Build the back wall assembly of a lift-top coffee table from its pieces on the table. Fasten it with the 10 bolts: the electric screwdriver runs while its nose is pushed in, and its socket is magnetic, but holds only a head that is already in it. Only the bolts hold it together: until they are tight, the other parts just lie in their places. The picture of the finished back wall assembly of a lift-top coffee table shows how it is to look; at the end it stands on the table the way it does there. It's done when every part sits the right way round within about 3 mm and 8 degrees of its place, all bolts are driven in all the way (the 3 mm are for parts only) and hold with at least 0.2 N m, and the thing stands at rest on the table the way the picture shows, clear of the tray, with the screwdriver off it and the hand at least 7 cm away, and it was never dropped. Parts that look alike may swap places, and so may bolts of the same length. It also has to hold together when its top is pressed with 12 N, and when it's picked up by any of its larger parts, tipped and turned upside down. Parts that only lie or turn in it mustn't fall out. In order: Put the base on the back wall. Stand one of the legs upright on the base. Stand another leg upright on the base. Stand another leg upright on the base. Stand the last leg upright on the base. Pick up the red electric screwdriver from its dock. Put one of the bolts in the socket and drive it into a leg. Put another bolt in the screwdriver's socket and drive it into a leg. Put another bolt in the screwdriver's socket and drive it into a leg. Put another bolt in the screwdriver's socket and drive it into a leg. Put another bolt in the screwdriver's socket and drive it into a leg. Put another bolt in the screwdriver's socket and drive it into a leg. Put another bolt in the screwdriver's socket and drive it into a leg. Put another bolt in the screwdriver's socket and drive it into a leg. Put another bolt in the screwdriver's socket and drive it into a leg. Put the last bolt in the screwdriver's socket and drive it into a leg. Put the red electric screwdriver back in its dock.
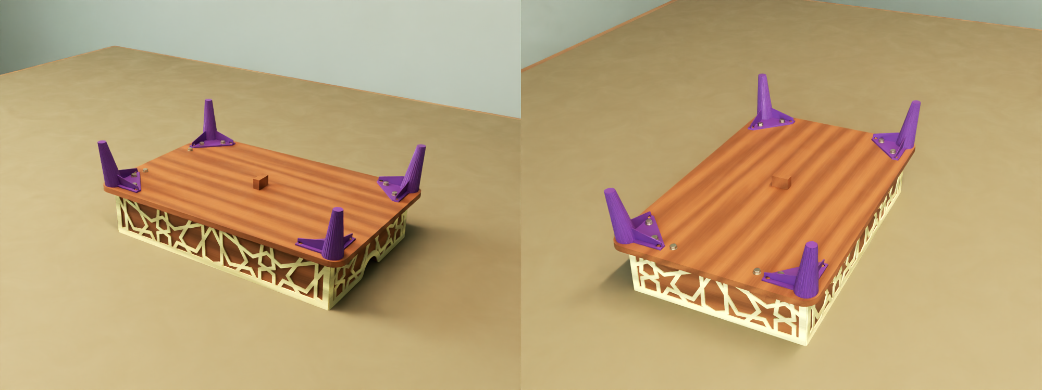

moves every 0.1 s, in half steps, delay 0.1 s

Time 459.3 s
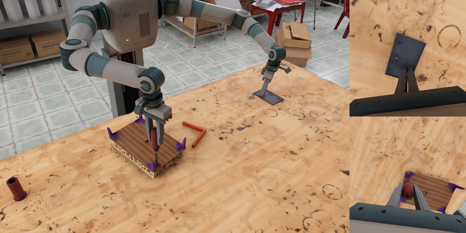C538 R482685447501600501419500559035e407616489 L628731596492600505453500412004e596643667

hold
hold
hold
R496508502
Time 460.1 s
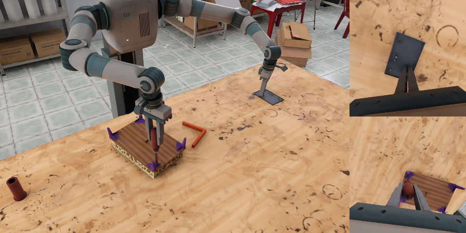C538 R482685447501600501419500559035e407616489 L627731596497600501453500412004e596642671

L500504500
L497498500
hold
hold
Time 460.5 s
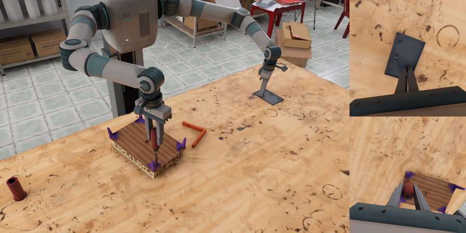C538 R482685447501600501419500559035e407616489 L627732596497600501453500412004e596643671

hold
hold
hold
hold
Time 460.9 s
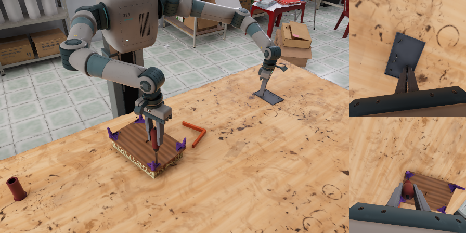C538 R482685447501600501419500559035e407616489 L627732596497600501453500412004e596643671

hold
hold
hold
L498498499500500500495
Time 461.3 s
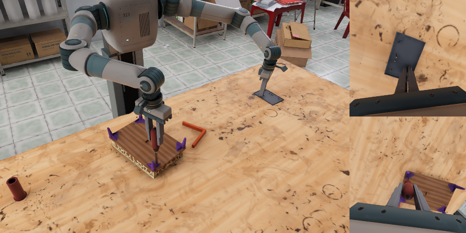C538 R482685447501600501419500559035e407616489 L627732596497600501453500412004e596643671

hold
hold
hold
hold
